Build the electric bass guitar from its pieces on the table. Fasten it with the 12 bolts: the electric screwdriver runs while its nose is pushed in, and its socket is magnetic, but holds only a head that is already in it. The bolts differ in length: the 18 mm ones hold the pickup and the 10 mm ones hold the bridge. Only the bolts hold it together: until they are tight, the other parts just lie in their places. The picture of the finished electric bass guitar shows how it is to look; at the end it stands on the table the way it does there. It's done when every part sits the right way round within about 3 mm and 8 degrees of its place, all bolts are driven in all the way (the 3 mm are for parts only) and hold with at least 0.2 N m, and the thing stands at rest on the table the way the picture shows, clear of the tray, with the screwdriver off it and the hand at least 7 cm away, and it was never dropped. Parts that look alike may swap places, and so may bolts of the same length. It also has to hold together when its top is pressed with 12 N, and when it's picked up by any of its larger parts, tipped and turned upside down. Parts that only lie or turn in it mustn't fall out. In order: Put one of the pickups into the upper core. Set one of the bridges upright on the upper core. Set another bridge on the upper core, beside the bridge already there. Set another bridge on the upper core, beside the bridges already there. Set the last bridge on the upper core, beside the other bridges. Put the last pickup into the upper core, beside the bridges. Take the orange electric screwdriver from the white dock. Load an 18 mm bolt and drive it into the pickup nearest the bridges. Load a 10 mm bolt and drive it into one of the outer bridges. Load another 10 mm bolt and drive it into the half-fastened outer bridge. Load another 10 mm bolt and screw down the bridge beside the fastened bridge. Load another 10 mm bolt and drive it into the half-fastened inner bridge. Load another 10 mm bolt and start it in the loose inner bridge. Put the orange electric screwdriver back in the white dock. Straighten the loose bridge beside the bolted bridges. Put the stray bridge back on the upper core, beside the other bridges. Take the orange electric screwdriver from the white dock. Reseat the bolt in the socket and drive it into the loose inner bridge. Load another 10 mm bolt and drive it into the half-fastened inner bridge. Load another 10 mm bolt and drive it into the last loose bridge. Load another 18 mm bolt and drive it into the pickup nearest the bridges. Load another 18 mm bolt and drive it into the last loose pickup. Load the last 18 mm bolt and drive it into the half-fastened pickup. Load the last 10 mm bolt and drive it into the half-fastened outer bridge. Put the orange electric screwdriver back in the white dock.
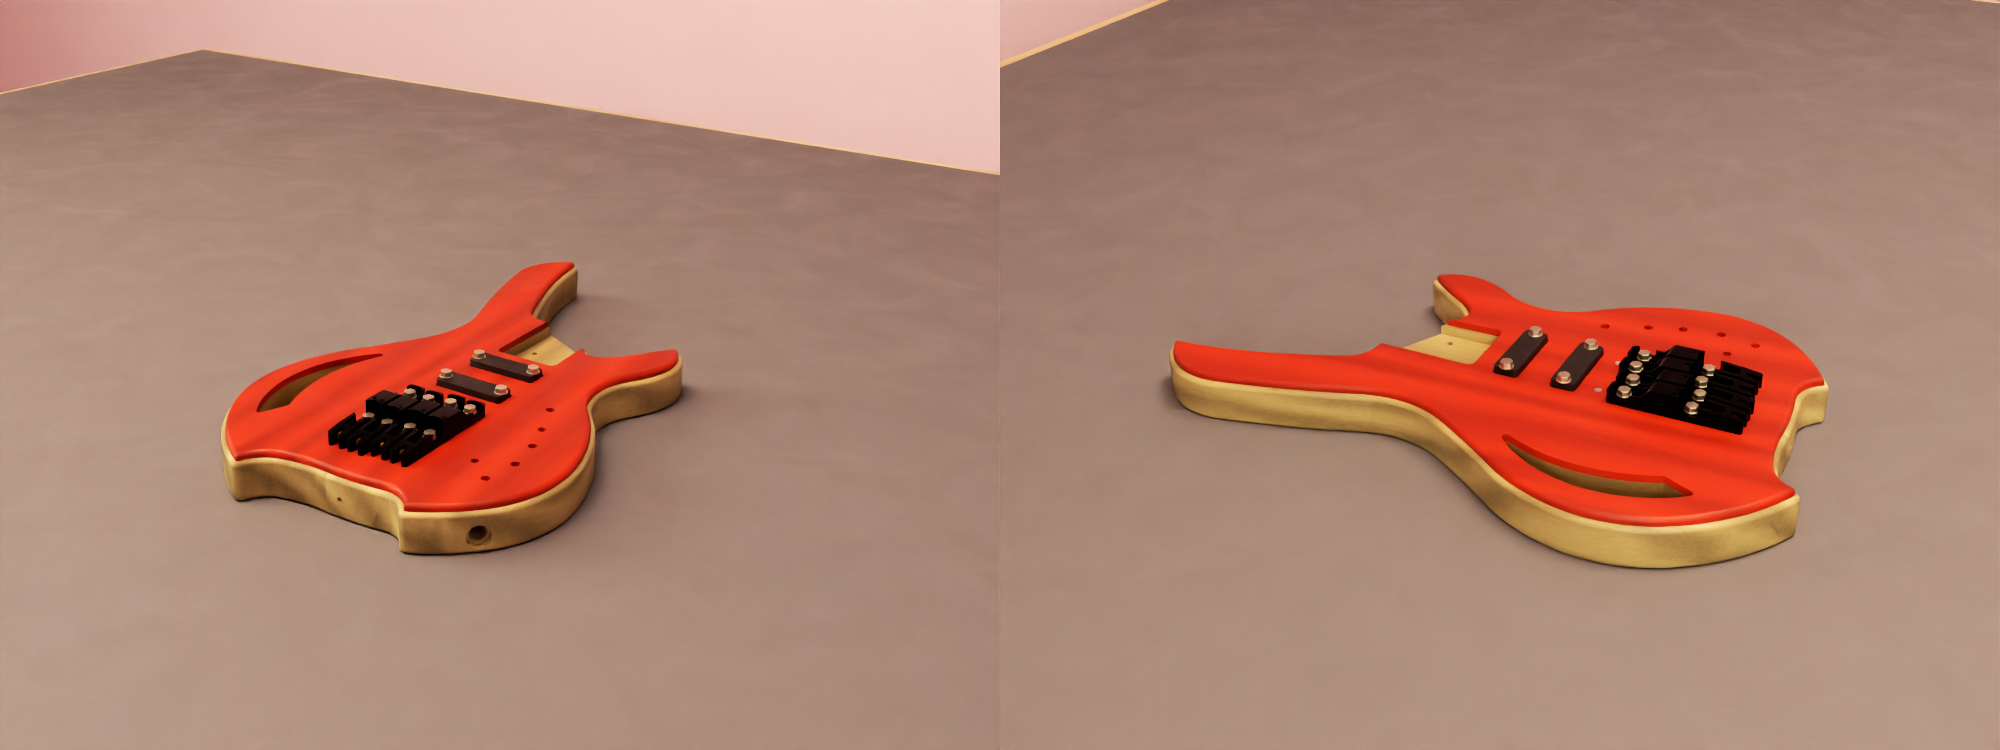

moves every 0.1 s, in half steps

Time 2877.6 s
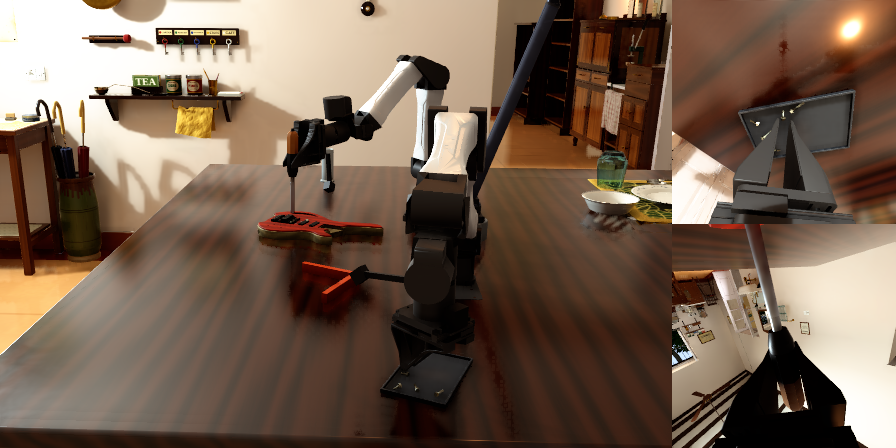C517 R473589650433509427574504433027 L531625469500600500574500567014

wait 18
L502506497498506499500
L501508496497512501500
L499512494497522501500
L499514494496528502500
L496516495496532502500
L496516495496528502500
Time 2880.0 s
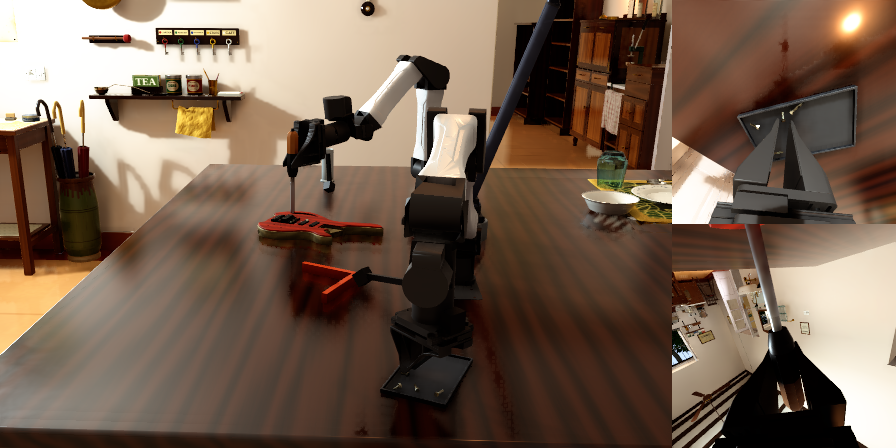C517 R473589650433509427574504433027 L531626468500600499580501560014

L497518498499522502500
L498518499
L498516499
L497514501
L497512498
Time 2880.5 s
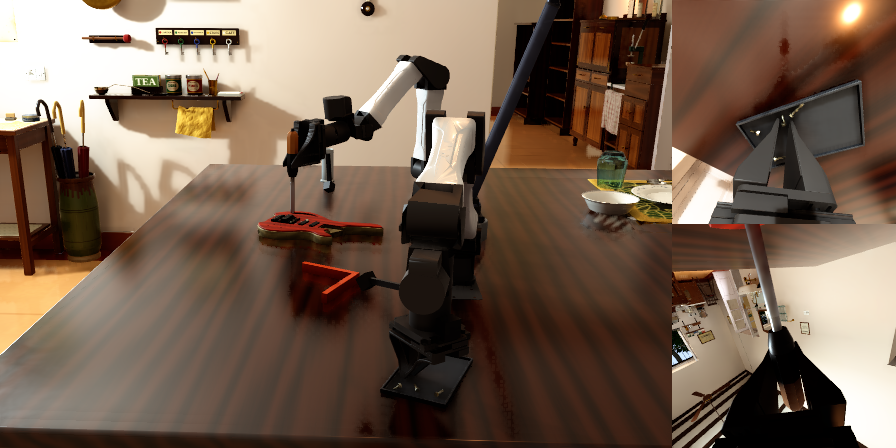C517 R473589650433509427574504433027 L531629468500600499584501554014

L498510499
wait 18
L497506501
L497504501500504500500
hold
L499504502500504500497
L499504502500504500508
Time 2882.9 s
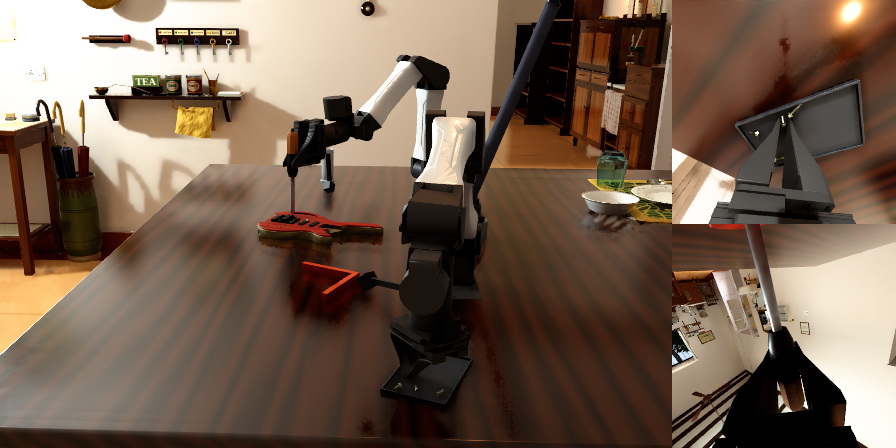C517 R473589650433509427574504433027 L531629468500600499585501552011

L497504501499502502497
hold
L497504498499502502497
hold
hold
L497504498499500502508
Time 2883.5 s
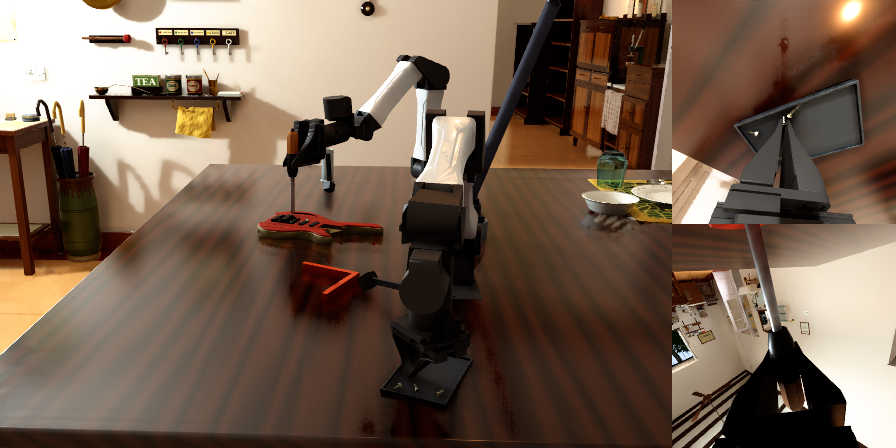C517 R473589650433509427574504433027 L531629469500600499585501552006

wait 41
L496500499
L496490502
L497478501499494502500
L500466500499480502500
L503454495495460504500
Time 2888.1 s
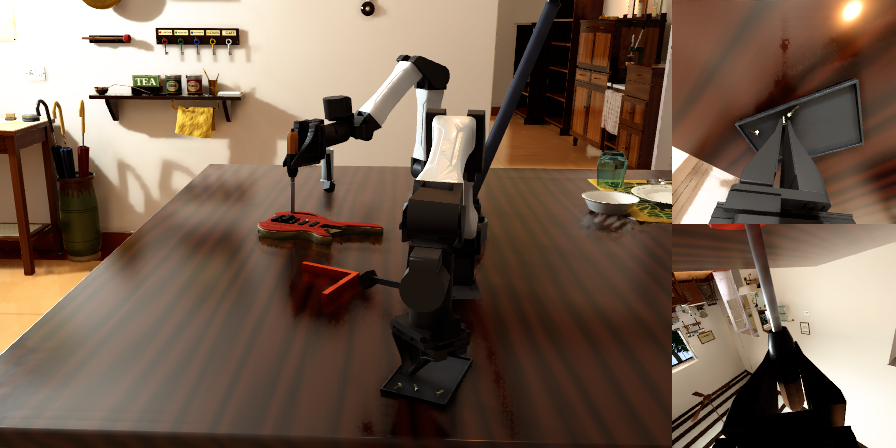C517 R473589650433509427574504433027 L531627468499600498585502553006

L510452492492436504500
L518466495492418504500
L526490501496412502500
L524514504502422501500
L521530505504444498500
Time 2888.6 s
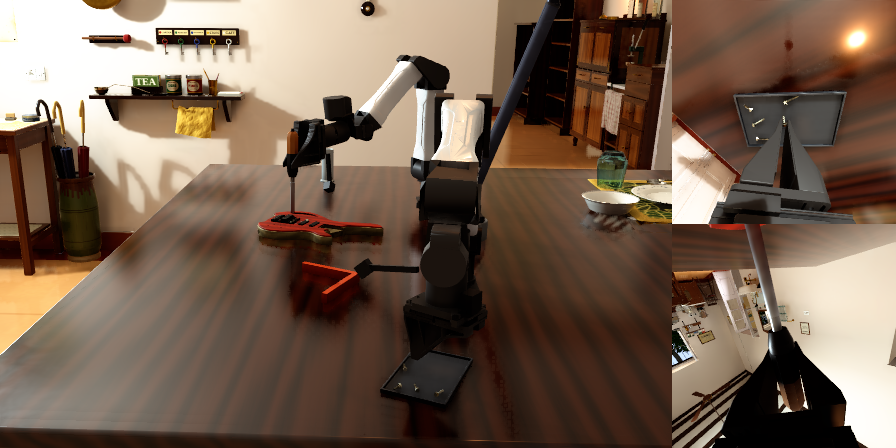C517 R473589650433509427574504433027 L535622470500600496558503581006

L514534500504466498500
L508530496
L503524492
L501522491
L500518493
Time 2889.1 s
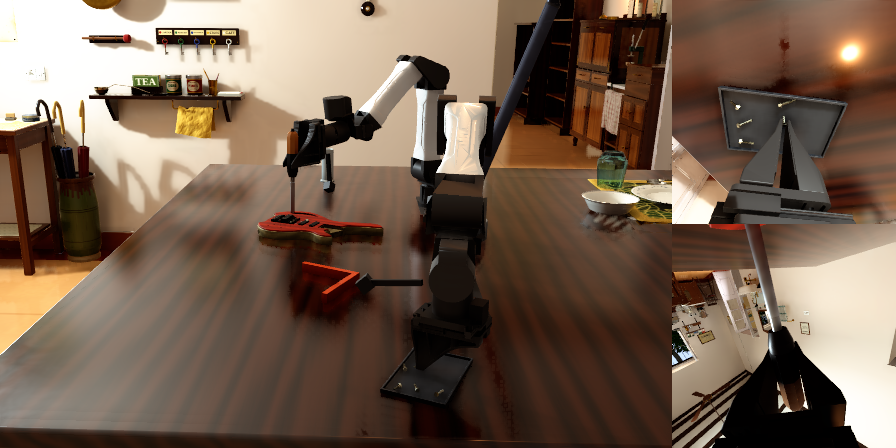C517 R473589650433509427574504433027 L537627471501600499547500588006

hold
L502510494498496499515
L502506494498496499508
hold
hold
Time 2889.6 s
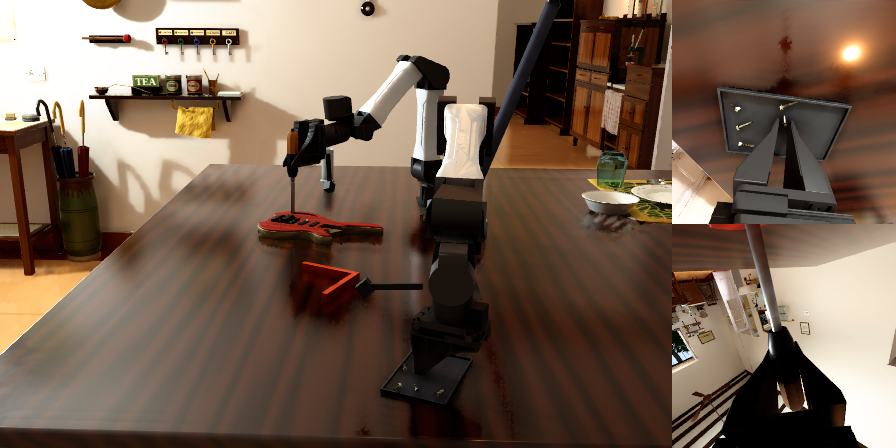C517 R473589650433509427574504433027 L537629471501600498546501589014

L501500498
L503494499
L502486504500506500500
L503480509501522498500
L501478516501544498503
L504480519502572497500
L507480522502596497500
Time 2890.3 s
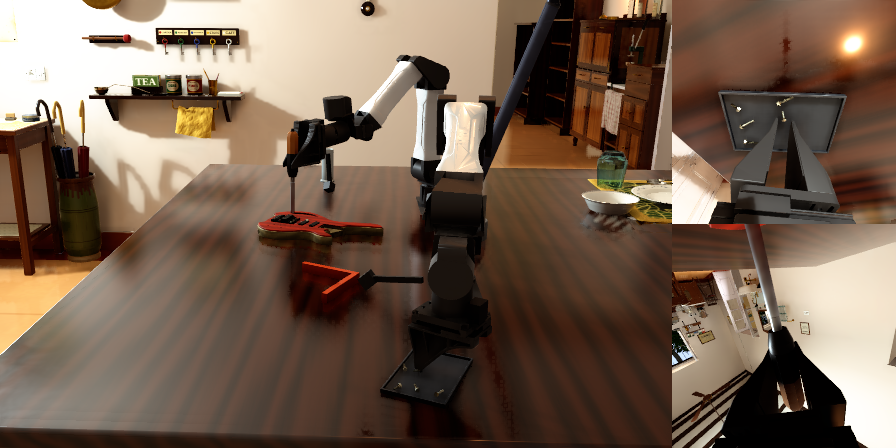C517 R473589650433509427574504433027 L536626471501600497560502580017

L508480520502616497500
L509482518502628494500
L510480517502632494500
L513480514500634493500
L513482509500634493500
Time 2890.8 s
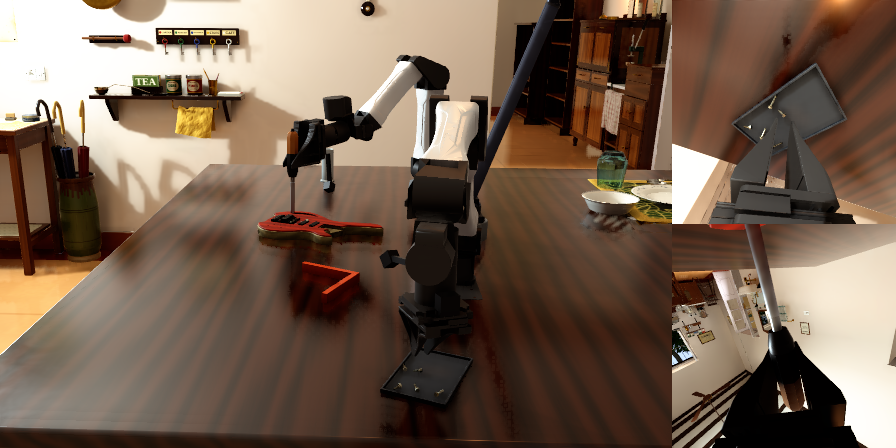C517 R473589650433509427574504433027 L536621473500600495597501523017

L513486506501634491500
L513490502501634491500
L512492501501634491500
L513492499501634491500
L509492494501634491500
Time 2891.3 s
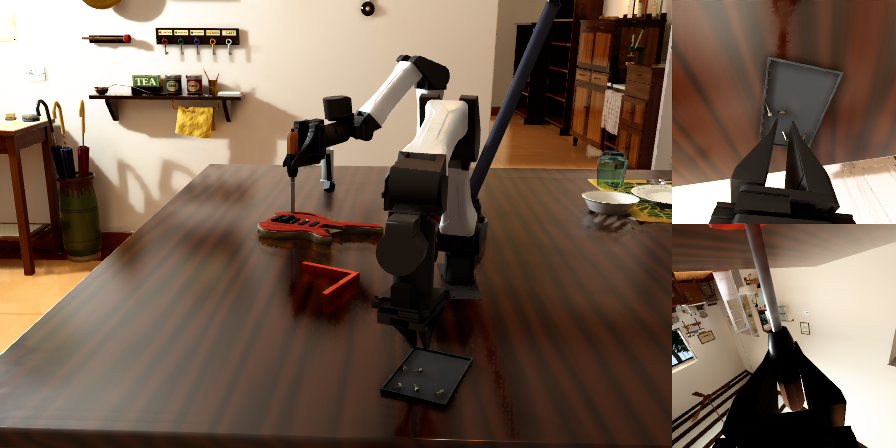C517 R473589650433509427574504433027 L536620473500600494587497451017

L506494487498634492500
L501496484498634492500
L500500483498634492500
L496502481500634493500
L493504478500632493500
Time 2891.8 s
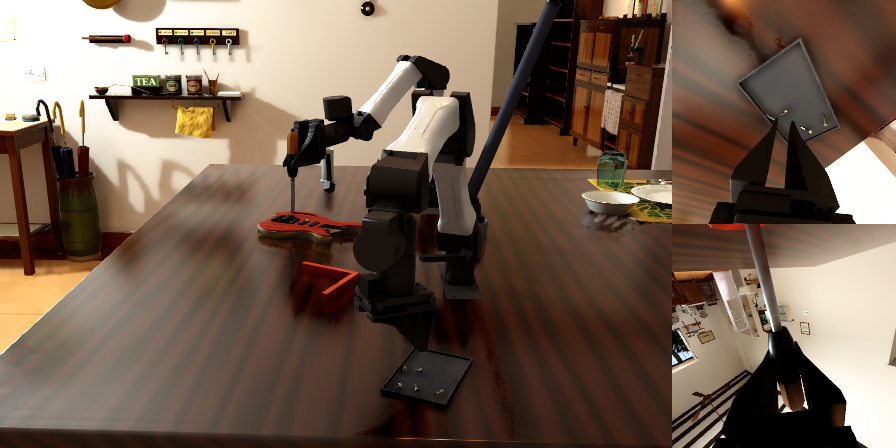C517 R473589650433509427574504433027 L536620473500600496531496405017

L489508480500628493500
L488510482500618493500
L489516488502596494500
L493520493501568496500
L496522495499544497500
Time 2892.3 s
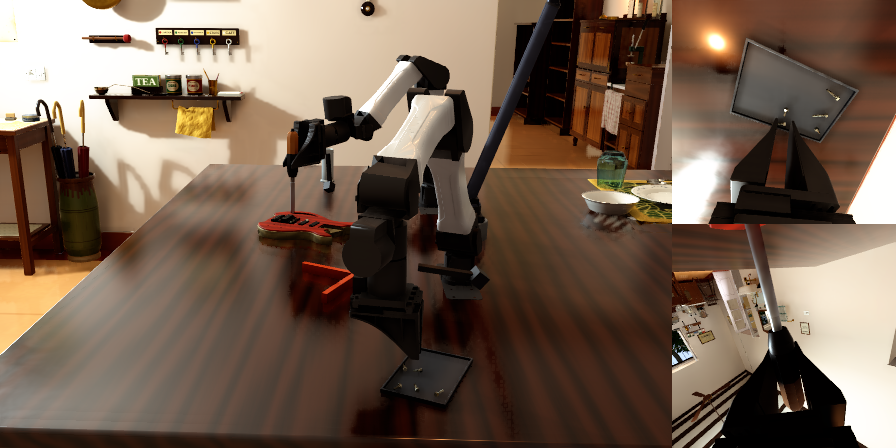C517 R473589650433509427574504433027 L534624473502600499474500403017

L499520494
L498516492497514501500
hold
hold
hold
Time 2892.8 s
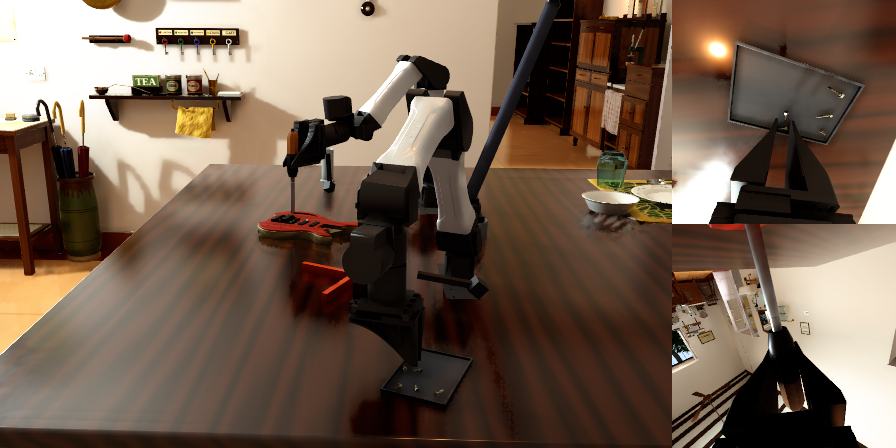C517 R473589651433509427574504433027 L534626473502600499468500405017

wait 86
L497502493
L497506491
L496510488
L497512486
L498514489
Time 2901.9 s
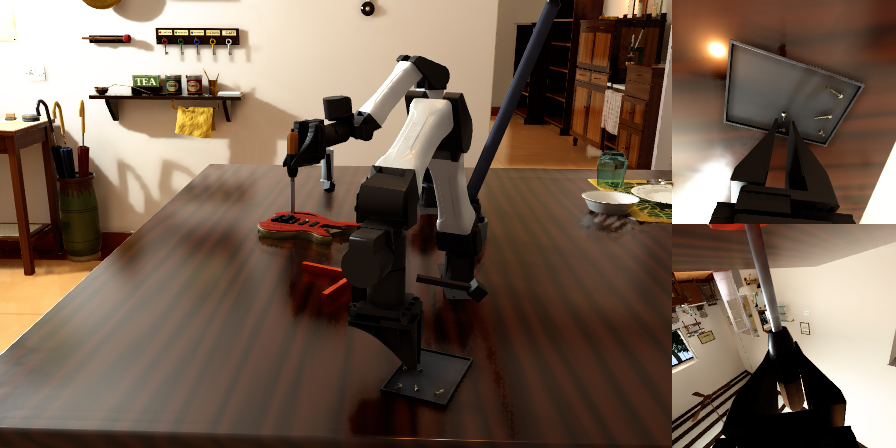C517 R473589651433510427574504433027 L534627472502600499467500405017

L500512493
L502514494
L502514497
L502512497
L501510496
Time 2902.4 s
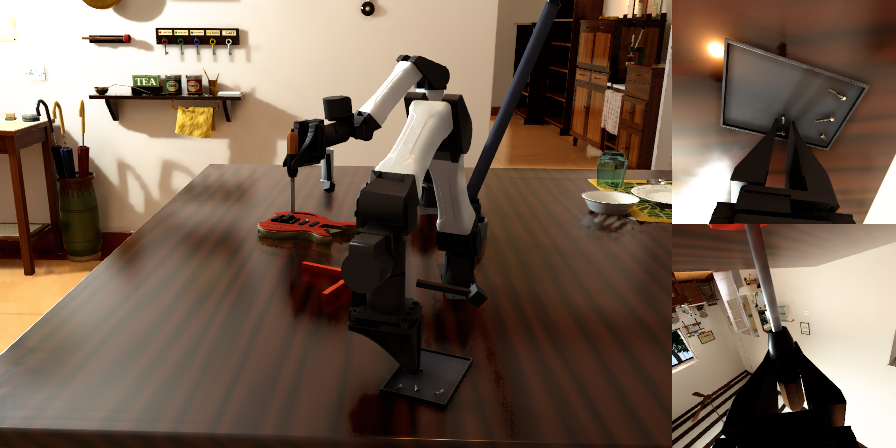C517 R473589651433510427574504433027 L534629472502600499467500405017

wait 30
L501504496
L501500496
L502498497
hold
L501498498497502501496
hold
L501500496497502501496
L499500494497502501497
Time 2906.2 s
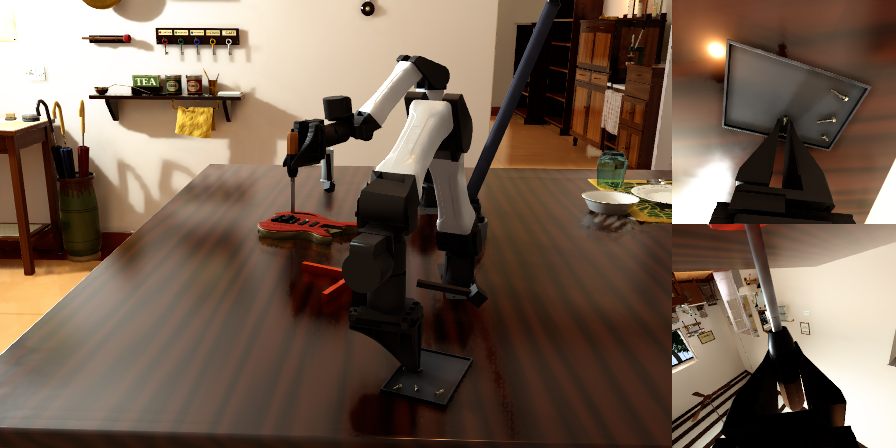C517 R473589651433510427574504433027 L535629472502600499467499406011

L499500494497502501497
hold
L498500492497502501497
hold
hold
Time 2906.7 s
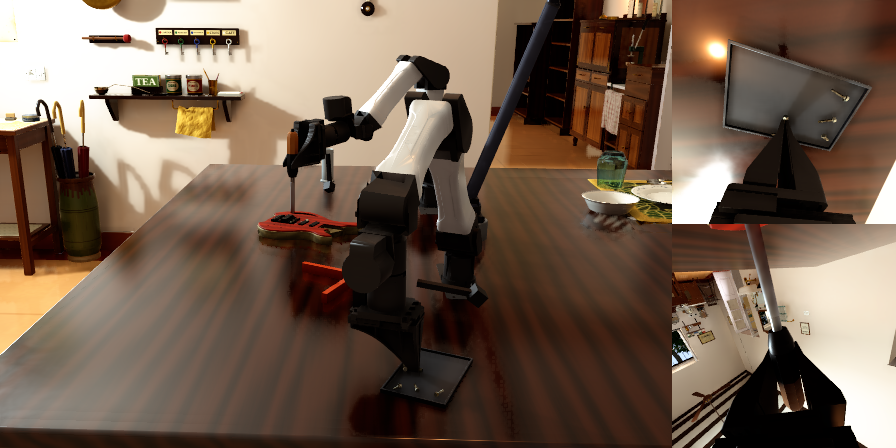C517 R473589651433510427574504433027 L535629472502600499467500406002

hold
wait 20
L501498496
R494480498 L503494499
R492480497 L502486504
L498472506
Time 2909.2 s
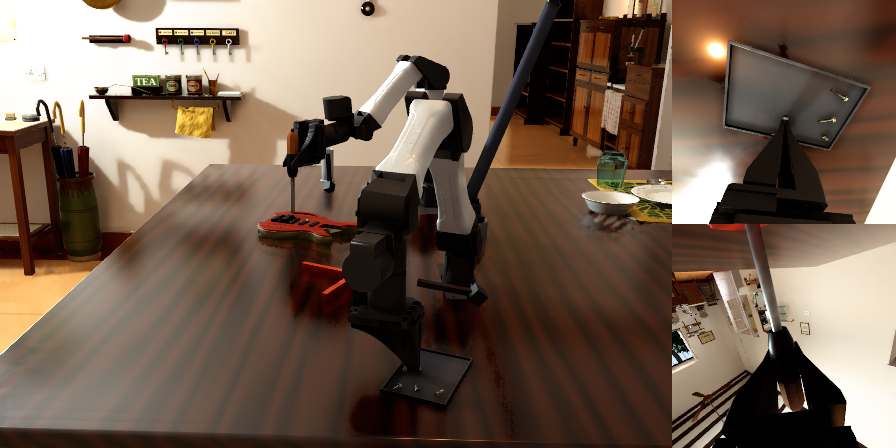C517 R473589651432510427574504432027 L535629472502600498467499406002

R493480495 L493458510497506498500
L488452524495518494500
L479450541492532490500
L464456565487548486500
L452466586483560483500
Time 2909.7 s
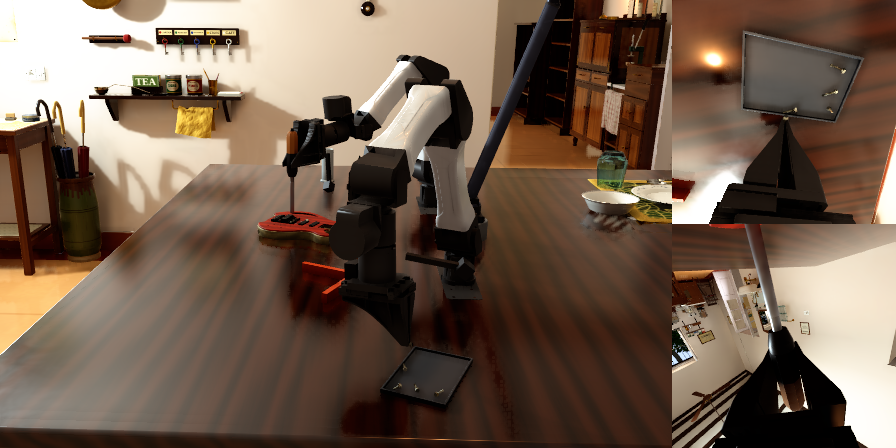C517 R473589650433509427574504433027 L530621480504600493453496412002

L445478603480566484500
L441486610477568484500
L441486613477568487500
L443486614476564488500
L447486619475562490500
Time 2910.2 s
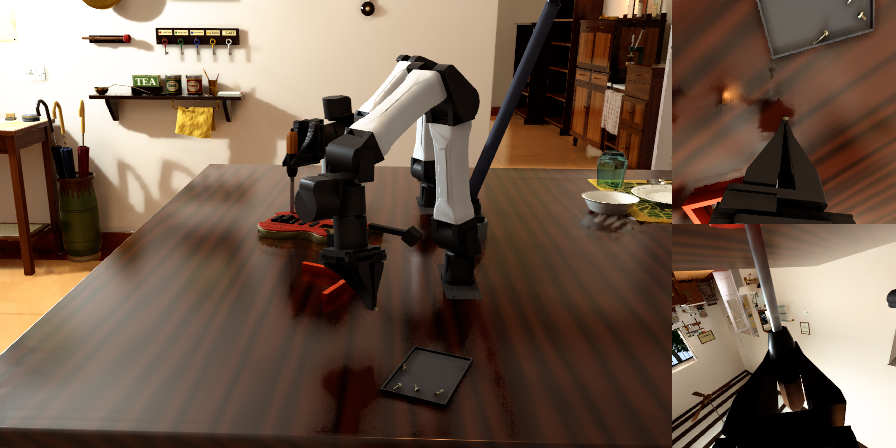C517 R473589650433509427574504433027 L519619504507598481420494440002

L451488624474558492500
L454490626476556493500
L458490624475554495500
L462488625475554495500
L468486624475554495500
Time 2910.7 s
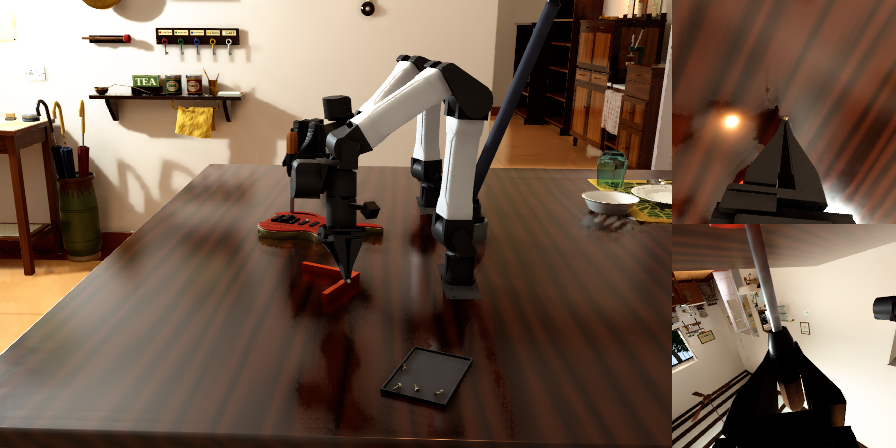C517 R473589650433509427574504433027 L509618531501595468402494479002

L469484625475552497500
L471484626475552497500
L469484629474552499500
L468484631474554502500
L468484631473554503500
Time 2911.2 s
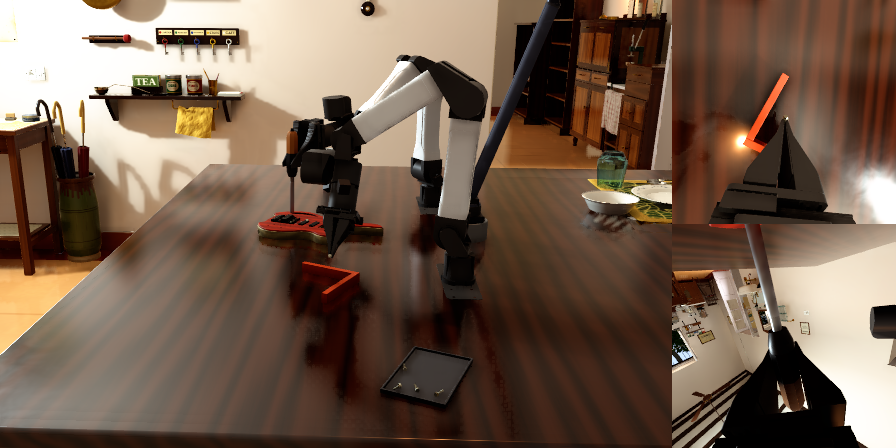C517 R473589650433509427574504433027 L501616558487590459402494520002

R498480496498498506500 L468480631474554506500
R505480493499494504500 L469478632475556507500
R513478485501484498500 L470478635476558510500
R527474468505464493500 L472478639478560511500
R541466451505442486500 L473482644478562514500
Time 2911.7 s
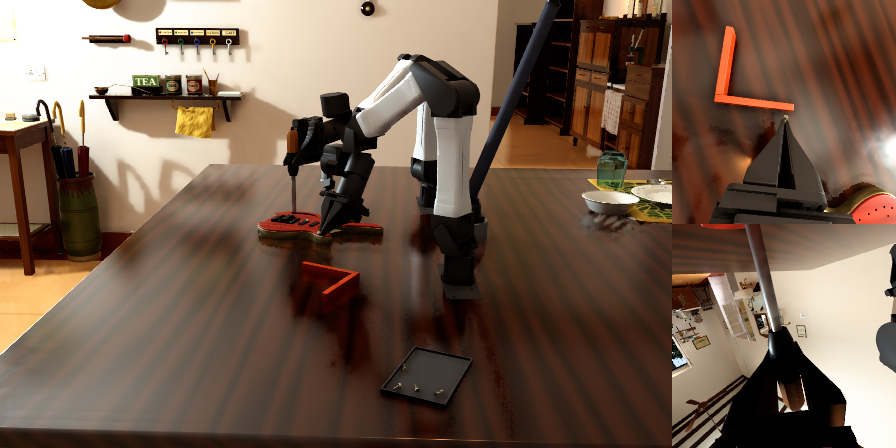C517 R474587648438512423578503438027 L496614586466584458418495557002

R556456437504420481500 L475482648478564514500
R570448427500404476500 L476484651480566515500
R580438427495394472500 L478482655480566518500
R582432430492394473500 L478482658482568519500
R577434439490402476500 L483480661482568522500
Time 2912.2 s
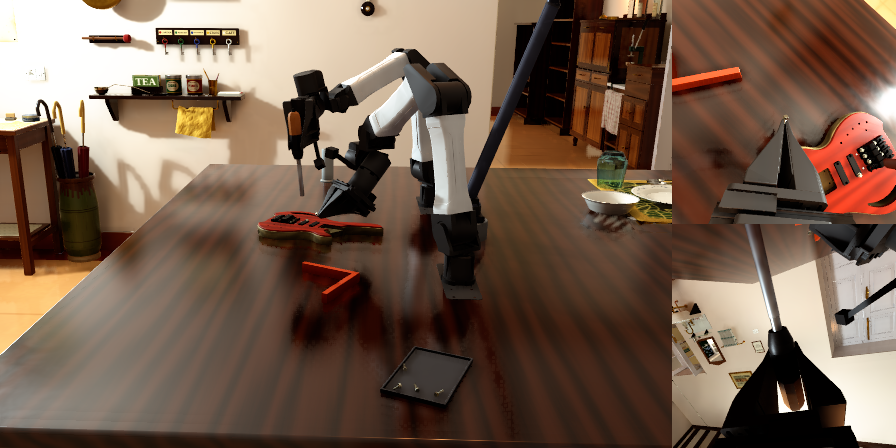C517 R479574636483514402598494482027 L494612615445577468447498585002

R565446452488418482500 L487480656484566520500
R544472468490442490500 L490484641486558520500
R524494483492464497500 L489490614490546518500
R512508494494480501500 L485502570492530512500
R504514501 L482510534
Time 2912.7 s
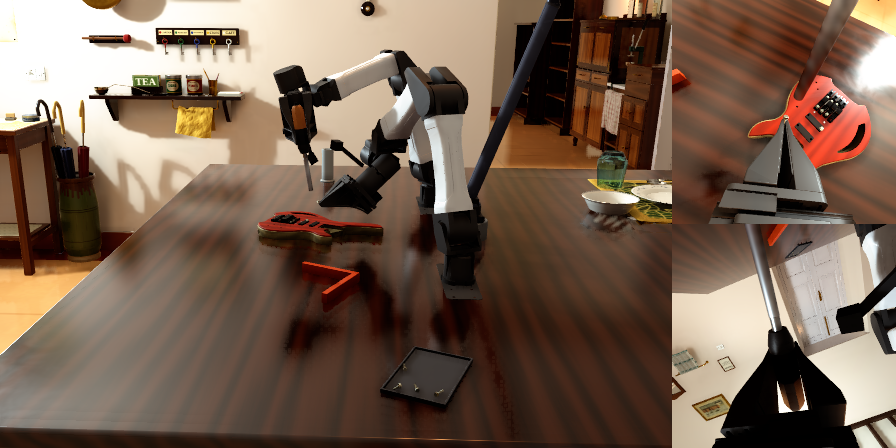C517 R484571631511511401599487510027 L494612636431570482475501597002

R502512504 L479510512
R505508503 L483510503497504505500
R503502502
L492502504498502503500
hold
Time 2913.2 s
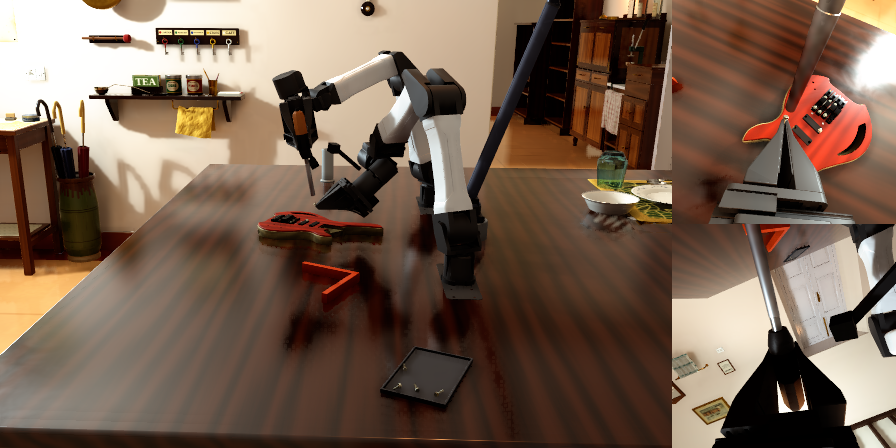C517 R484574631512511401598486510027 L492614636430569482477501597002

hold
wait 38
R502492497
R505494493
R507496493
R506498495
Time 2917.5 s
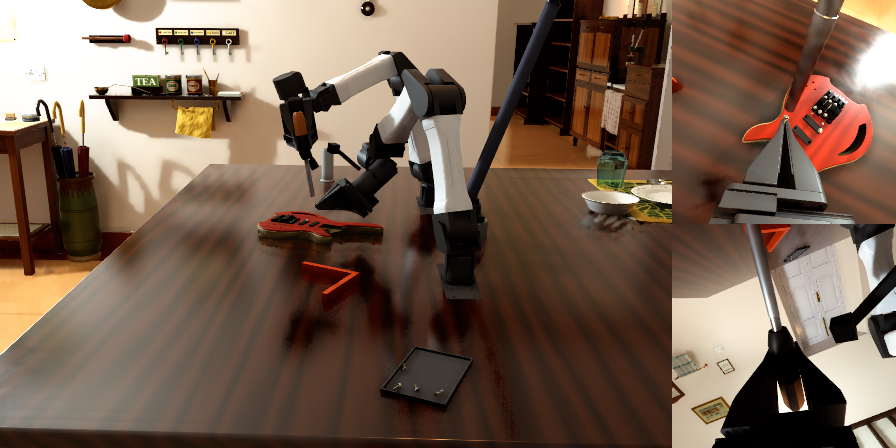C517 R485575631513511401598486511027 L492614637430569482477502597002

R506496495
R507494497
R505490496
hold
hold
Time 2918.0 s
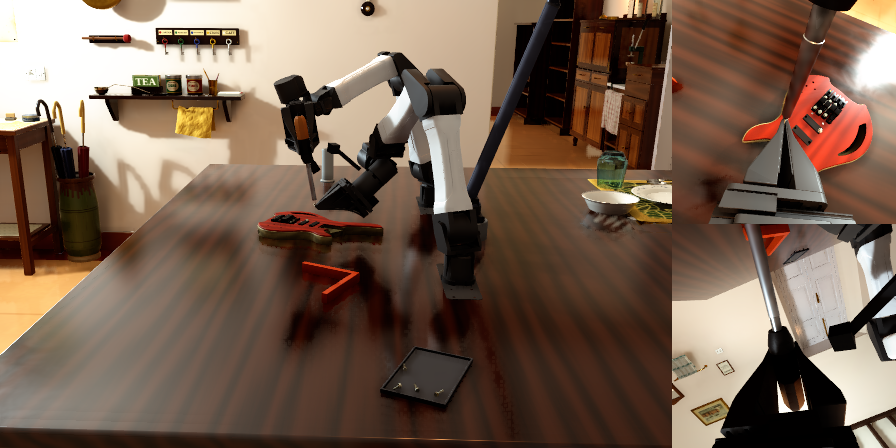C517 R486577631513511401598486512027 L492614636430569482477502597002

R501484498
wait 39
R498488499
R496490502
R496494502
R498496503
R501498503
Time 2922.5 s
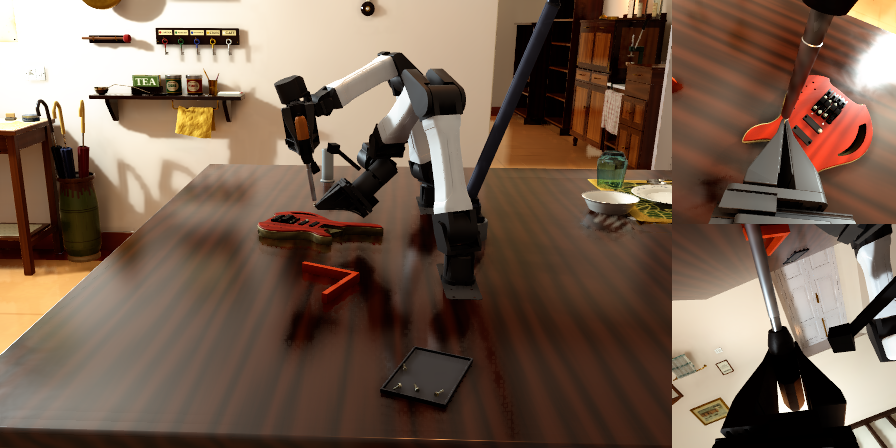C517 R485577631513511401598487511027 L492614637430569482477502597002

R501498503
R500500500 L496496502
R500500500495496507500 L496494502
R498500499497496505500 L496490502499500504500
R500500500498496503500 L495488504501500506500
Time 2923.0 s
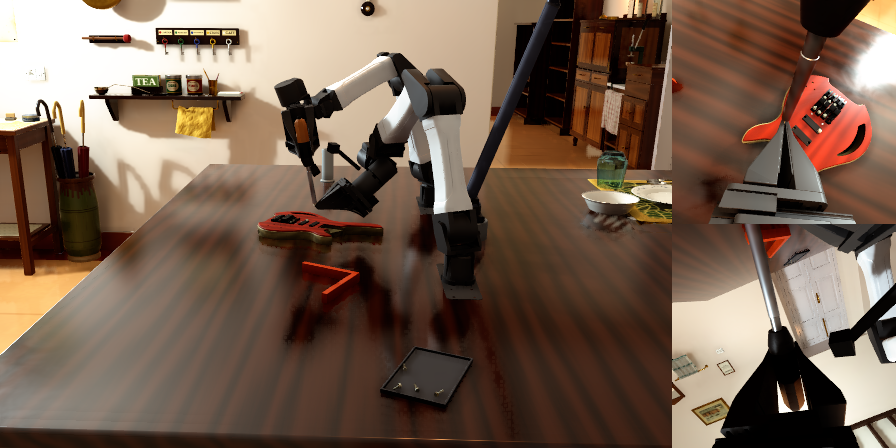C517 R485579632512511401598486511027 L491613637430569482477501597002

R502504501499496497500 L493484503500500507500
R506508502501496488500 L492482502502498508500
R504514501503496478500 L492480502
R500518500506496467500 L490478500500498510500
R494518498507494459500
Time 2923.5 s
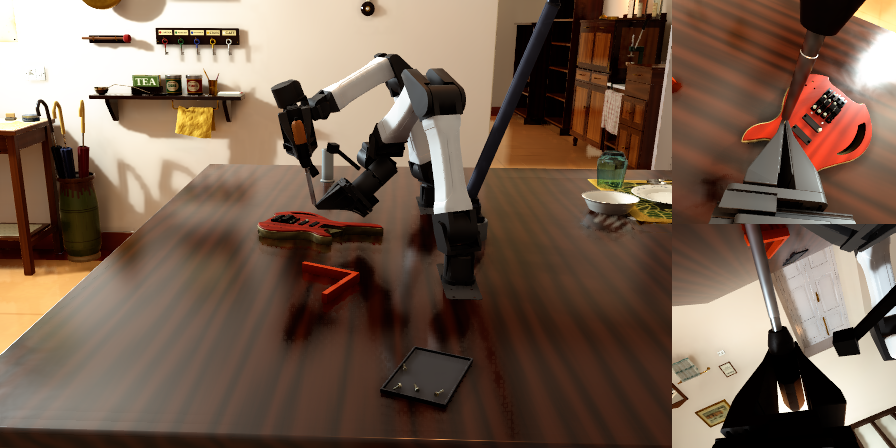C517 R484580631514511402598481512027 L492613637430570483477501597002

R490520498510494451500
R485520497510494446500
R485522497510494444500 L488478499
R485522497509494445500
R486522495507494451500
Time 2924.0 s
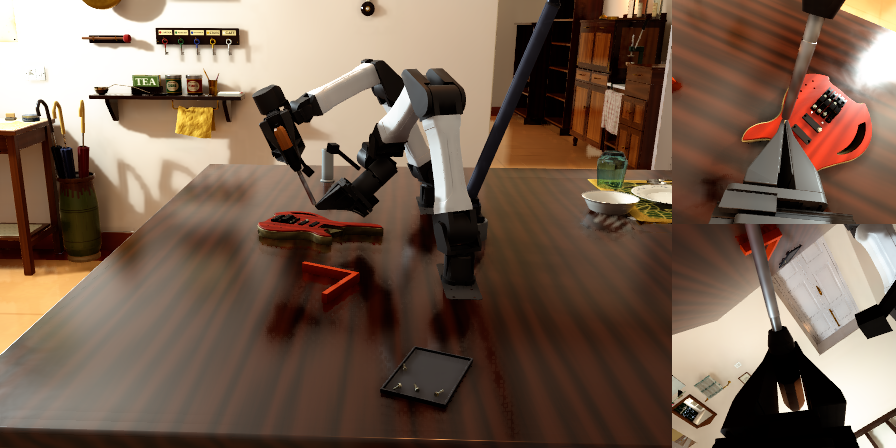C517 R478582630518511402590459512027 L492613637430570483477501597002

R490518498506494460500
R494514498
R501510498
hold
hold
